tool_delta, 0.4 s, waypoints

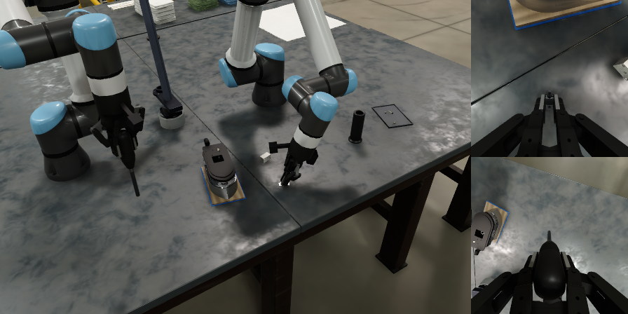R -292 548 760, -1 100 0, -71 -1 -70, 35. L 117 835 944, -35 94 0, 0 0 100, 12. Camera 865, -3 62 78, 100 5 0

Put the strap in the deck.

R500500499500500500465 L533510473501500498489
